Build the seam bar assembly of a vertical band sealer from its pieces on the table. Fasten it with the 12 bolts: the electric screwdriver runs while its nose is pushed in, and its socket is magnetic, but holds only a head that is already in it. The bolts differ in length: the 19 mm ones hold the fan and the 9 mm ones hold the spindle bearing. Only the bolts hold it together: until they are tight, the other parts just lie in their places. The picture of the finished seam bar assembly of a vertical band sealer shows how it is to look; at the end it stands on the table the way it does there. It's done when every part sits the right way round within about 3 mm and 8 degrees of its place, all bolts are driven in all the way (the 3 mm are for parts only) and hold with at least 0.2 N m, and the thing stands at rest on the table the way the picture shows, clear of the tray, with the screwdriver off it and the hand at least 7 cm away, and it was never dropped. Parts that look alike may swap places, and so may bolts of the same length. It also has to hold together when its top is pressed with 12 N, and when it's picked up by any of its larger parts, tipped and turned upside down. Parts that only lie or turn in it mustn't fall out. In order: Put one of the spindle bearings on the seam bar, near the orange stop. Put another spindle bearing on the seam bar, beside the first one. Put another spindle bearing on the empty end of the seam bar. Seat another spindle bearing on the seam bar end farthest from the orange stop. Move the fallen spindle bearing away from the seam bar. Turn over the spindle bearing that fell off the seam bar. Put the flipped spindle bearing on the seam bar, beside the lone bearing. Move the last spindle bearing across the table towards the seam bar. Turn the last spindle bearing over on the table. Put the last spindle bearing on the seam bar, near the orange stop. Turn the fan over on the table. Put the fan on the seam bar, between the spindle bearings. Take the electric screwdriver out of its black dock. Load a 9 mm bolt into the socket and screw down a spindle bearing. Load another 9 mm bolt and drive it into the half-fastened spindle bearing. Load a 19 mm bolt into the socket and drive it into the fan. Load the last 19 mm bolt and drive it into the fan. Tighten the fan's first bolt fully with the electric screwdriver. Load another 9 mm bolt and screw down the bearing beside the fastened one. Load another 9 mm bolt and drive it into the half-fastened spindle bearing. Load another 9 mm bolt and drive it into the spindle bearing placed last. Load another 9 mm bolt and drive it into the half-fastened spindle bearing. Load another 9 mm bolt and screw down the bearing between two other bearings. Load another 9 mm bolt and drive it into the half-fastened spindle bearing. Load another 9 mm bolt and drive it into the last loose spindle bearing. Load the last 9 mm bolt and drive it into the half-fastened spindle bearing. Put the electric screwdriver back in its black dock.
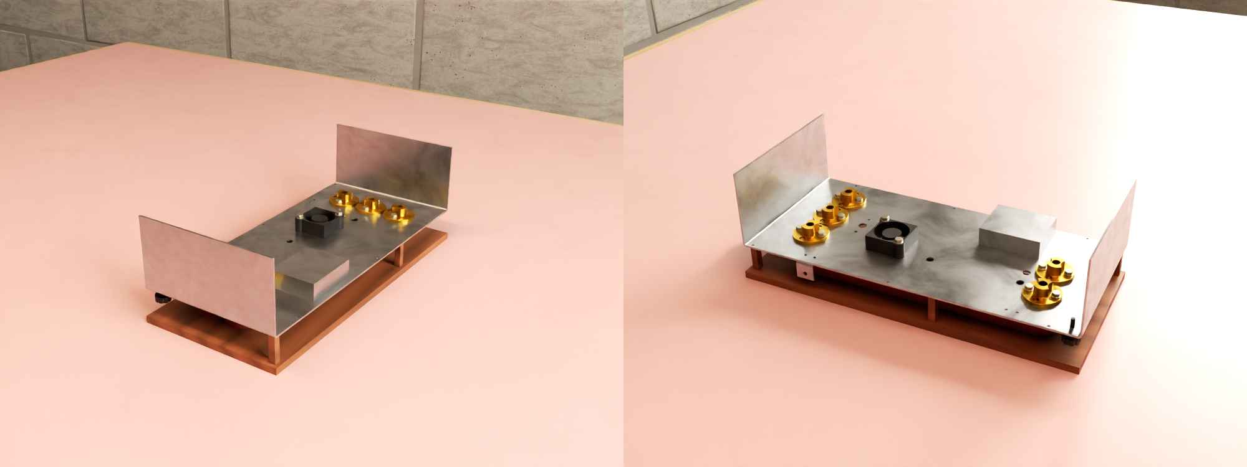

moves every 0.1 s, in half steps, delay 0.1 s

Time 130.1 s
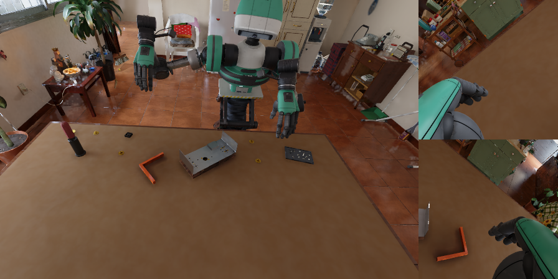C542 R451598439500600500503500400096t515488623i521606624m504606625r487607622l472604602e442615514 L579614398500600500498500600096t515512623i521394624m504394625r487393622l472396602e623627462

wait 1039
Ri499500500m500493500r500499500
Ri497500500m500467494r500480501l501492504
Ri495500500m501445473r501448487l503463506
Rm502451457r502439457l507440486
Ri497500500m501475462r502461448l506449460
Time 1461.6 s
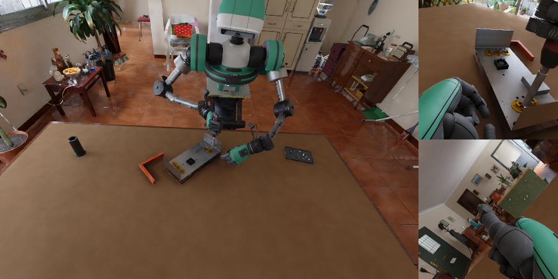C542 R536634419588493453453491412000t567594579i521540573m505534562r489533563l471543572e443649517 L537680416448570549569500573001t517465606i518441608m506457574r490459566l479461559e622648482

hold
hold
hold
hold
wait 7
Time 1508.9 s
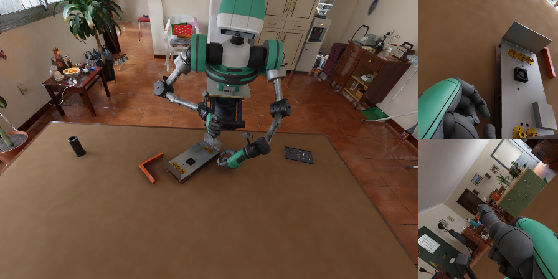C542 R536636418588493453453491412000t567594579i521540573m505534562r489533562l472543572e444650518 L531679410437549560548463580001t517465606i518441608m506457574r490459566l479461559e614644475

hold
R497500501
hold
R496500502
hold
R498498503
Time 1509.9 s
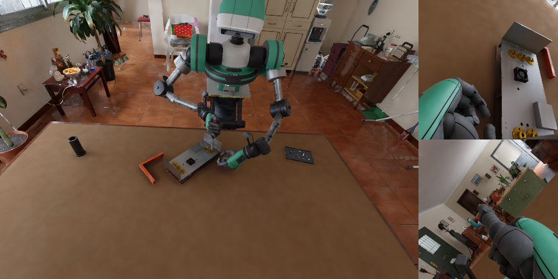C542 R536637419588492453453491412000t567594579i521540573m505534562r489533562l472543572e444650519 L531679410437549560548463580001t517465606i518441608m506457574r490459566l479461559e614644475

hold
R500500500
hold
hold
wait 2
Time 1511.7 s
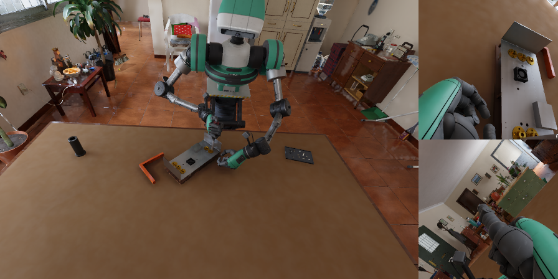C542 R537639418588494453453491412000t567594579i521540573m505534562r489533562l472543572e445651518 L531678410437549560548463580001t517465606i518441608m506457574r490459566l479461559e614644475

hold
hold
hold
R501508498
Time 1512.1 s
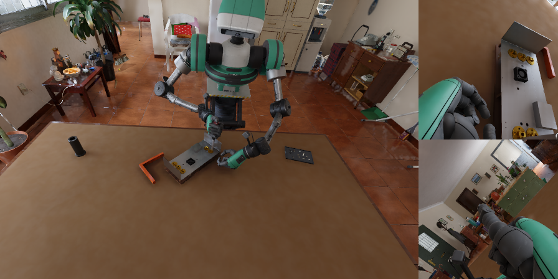C542 R537639418588495453453491412000t567594579i521540573m505534562r489533562l472543572e445651518 L531679410437549560548463580001t517465606i518441608m506457574r490459566l479461559e614644475

hold
hold
R500508500
hold
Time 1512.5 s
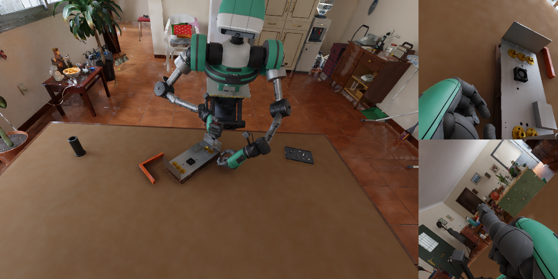C542 R537639418588495453453491412000t567594579i521540573m505534562r489533562l472543572e445651518 L531678410437549560548463580001t517465606i518441608m506457574r490459566l479461559e614644475

hold
hold
hold
hold
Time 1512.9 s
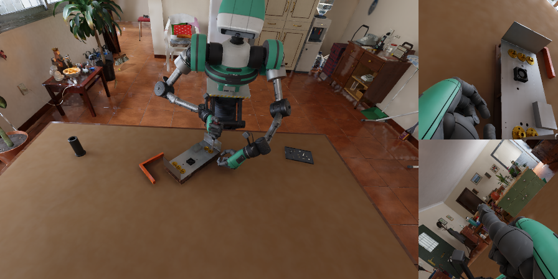C542 R537639418588495453453491412000t567594579i521540573m505534562r489533562l472543572e445651518 L531678410437549560548463580001t517465606i518441608m506457574r490459566l479461559e614644475

R501508498
hold
Rm500502496
R500508500
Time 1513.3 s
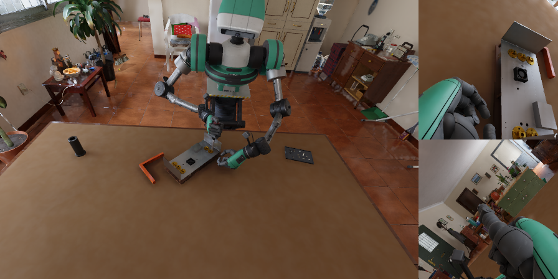C542 R537640418588495453453491412000t567594579i521540573m505534562r489533562l472543572e445651518 L531678410437549560548463580001t517465606i518441608m506457574r490459566l479461559e614644475

hold
hold
hold
hold
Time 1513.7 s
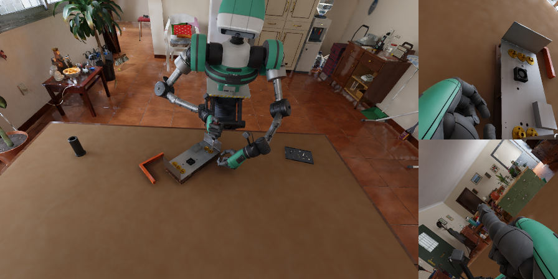C542 R537640418588495453453491412000t567594579i521540573m505534562r489533562l472543572e445651518 L531678410437549560548463580001t517465606i518441608m506457574r490459566l479461559e614644475

hold
hold
hold
hold
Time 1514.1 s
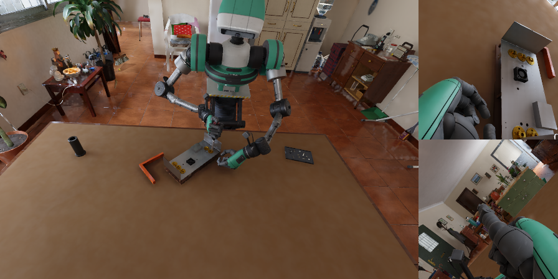C542 R537640418588495453453491412000t567594579i521540573m505534562r489533562l472543572e445651518 L531678410437549560548463580001t517465606i518441608m506457574r490459566l479461559e614644475

hold
Rr499501497
hold
hold
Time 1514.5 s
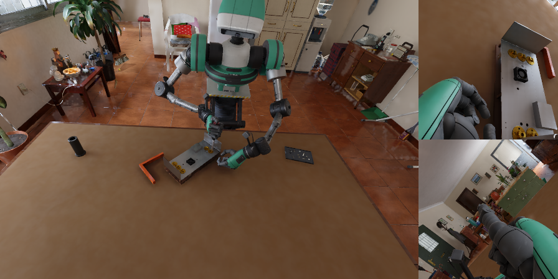C542 R537640418588495453453491412000t567594579i521540573m505534562r489533562l472543572e445651518 L531678410437549560548463580001t517465606i518441608m506457574r490459566l479461559e614644475

hold
hold
hold
Ri501500496m500502496r500501497l500500498
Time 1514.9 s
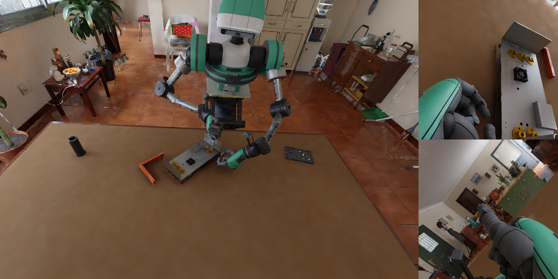C542 R537640418588495453453491412000t567594579i521540573m505533562r488532562l472543572e445651519 L531678410437549560548463580001t517465606i518441608m506457574r490459566l479461559e614644475

Rr500501496
hold
Ri500500496l500500498
hold
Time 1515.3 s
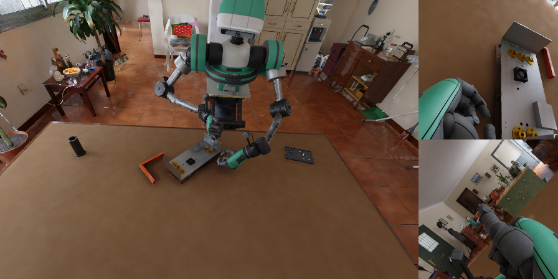C542 R537640418588495453453491412000t567594579i522540572m505533561r489532561l472542572e445651519 L531678410437549560548463580001t517465606i518441608m506457574r490459566l479461559e614644475

hold
Rm500502496l500500498
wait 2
R498506499
R498500499
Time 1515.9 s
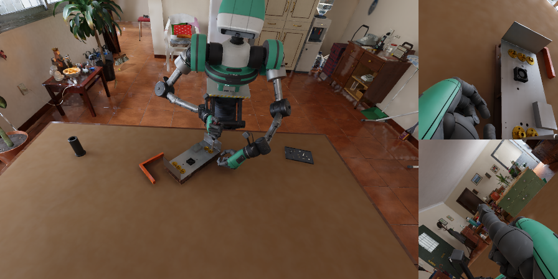C542 R537640418588494453453490412000t567594579i522539572m505533561r489532561l472542571e445651519 L531678410437549560548463580001t517465606i518441608m506457574r490459566l479461559e614644475

R497494501
R496490502
R496486502
R496476502
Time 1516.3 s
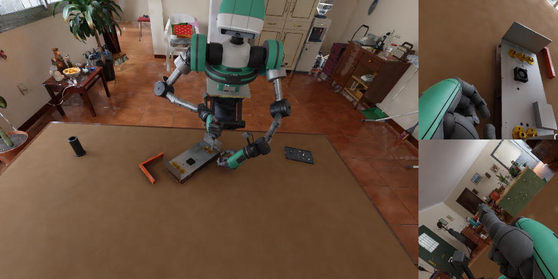C542 R536639418588494453453491412000t567594579i522539572m505533561r489532561l472542571e444651518 L531679410437549560548463580001t517465606i518441608m506457574r490459566l479461559e614644475

R499470502
Rl500500498
R502494501
Rm500502496
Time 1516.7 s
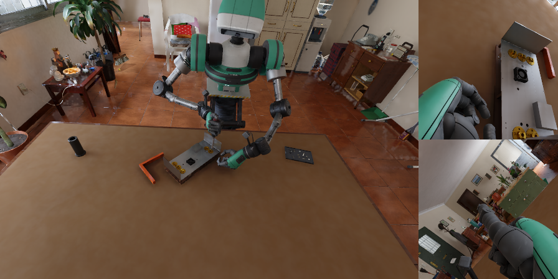C542 R536635418588493453453491412000t567594579i522539572m505533561r489532561l472542571e443649517 L531678410437549560548463580001t517465606i518441608m506457574r490459566l479461559e614644475

R500498500
hold
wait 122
R499494502 L508498503497502501500t500502500i499497500
R501482503 L533496508492510504500
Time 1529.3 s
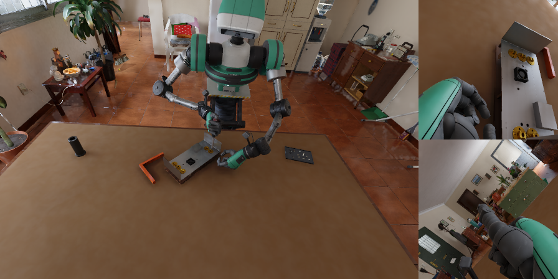C542 R536635418588493453453491412000t567594579i522539572m505533561r489532561l472542571e443649517 L531679410437549560548463580001t517465606i518441608m506457574r490459566l479461559e614644475

R501468503 L560494514486520510500
R501460503 L578492516482526512500
R503456502 L588492520480528513500
R508456503 L597490521478528512500
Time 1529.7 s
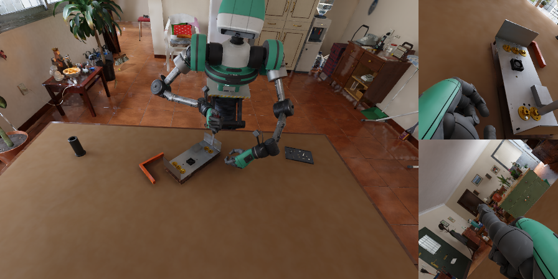C542 R536630418588493453453491412000t567594579i522539572m505533561r489532561l472542571e441647514 L541678413442552563558473577005t517467606i518438608m506457574r490459566l479461559e620645477

R518456502 L603490523476526511500
R534458503500502500500 L604490524476524508500
R548462503 L605490526477520506500
R555464503500504500500 L607494528478514504500e565492536
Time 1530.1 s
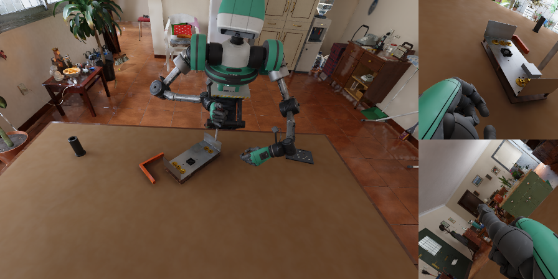C542 R541620419588492452452492413000t567594579i522539572m505533561r489532561l472542571e441646508 L564676418450560563573491567005t517467606i518438608m506457574r490459566l479461559e630645482

R558464503i500500496 L608498529477510502500
R557464504501504503500 L607500528479508498500
R557466504 L604498528479506496500
R558468503 L602498527480500494500
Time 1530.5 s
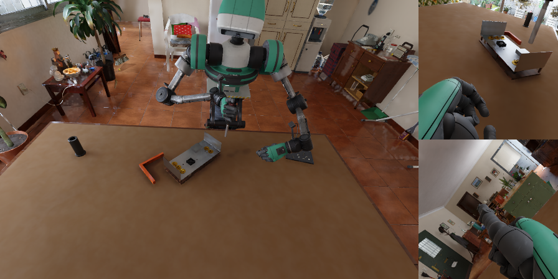C542 R552613419586493450450491414000t567594579i522539572m505533561r489532561l472542571e451650499 L586676423453569556578502563005t517467606i518438608m506457574r490459566l479461559e643643491

R561470502500502500500m500502496 L605500526479498491500
R560472504500504500500 L605506526482494488500
R559474505 L605510526482492483500
R560476504500504500500l500500498 L605512526482488481500
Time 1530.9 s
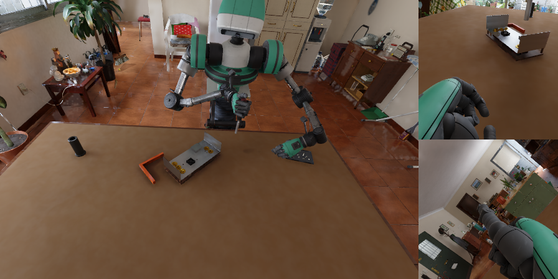C542 R564608420586492449448491415000t567594579i522539572m505533561r489532561l472542571e464654491 L607677428457579543576505565005t517467606i518438608m506457574r490459566l479461559e654640502

R563474503 L603510525481486478500e552454566
R563476503 L599510525483484475500
R561476502501504503500 L594510524487482472500
R560480504 L590512524488480471500
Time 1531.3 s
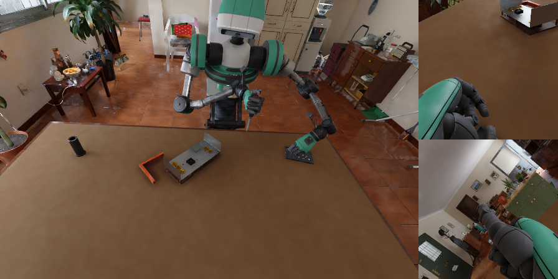C542 R577603420585492447447491416000t567594579i522539572m505533561r489532561l472542571e479655485 L628680432468590529569502572005t517467606i518438608m506457574r490459566l479461559e664631516

R555480503 L581514523490482472500
R548484503500502500500 L560518518492486480500
R535490502m500502496 L536518512494492487500
R519496501 L514512507497496493500
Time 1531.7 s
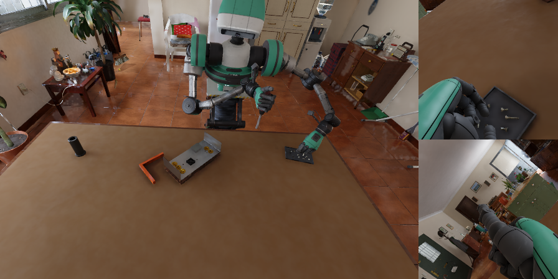C542 R587600421584492446445491417000t567594579i522539572m505533561r489532561l472542571e491653482 L643683436480596520560496580005t517467606i518438608m506457574r490459566l479461559e670621526

L503504502
hold
hold
hold
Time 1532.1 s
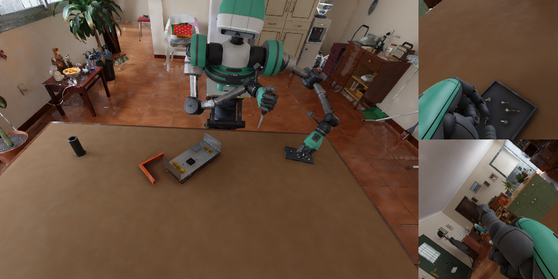C542 R589599421583492445445491417000t567594579i522539572m505533561r489532561l472542571e494653481 L644684437482596519559495580005t517467606i518438608m506457574r490459566l479461559e670620527

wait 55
L497502501
L493512503
L488520507
L487522508
L490518508
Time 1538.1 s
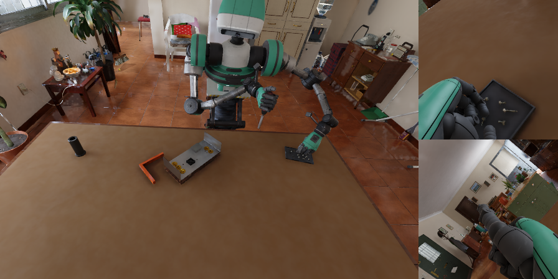C542 R589600421583492446445491417000t567594579i522539572m505533561r489532561l472542571e494653481 L643686437482596519559495580005t517467606i518438608m506457574r490459566l479461559e670621527

L490514508
L491512506
L494510506
L498508503
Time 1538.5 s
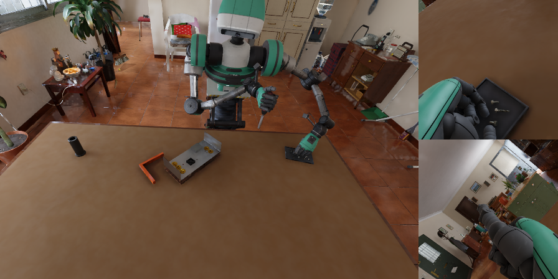C542 R589600421583492446445491417000t567594579i522539572m505533561r489532561l472542571e494653481 L641690438482596519559495580005t517467606i518438608m506457574r490459566l479461559e670622528

hold
L500502500
L500502500
hold
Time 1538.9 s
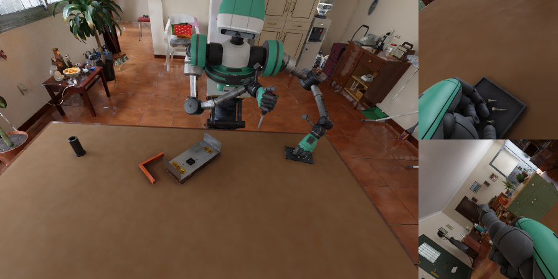C542 R589600421583492446445491417000t567594579i522539572m505533561r489532561l472542571e494653481 L640691439482596519559495580005t517467606i518438608m506457574r490459566l479461559e669623528

hold
hold
hold
Li500500501
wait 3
L498502499
L496504499
L492504497
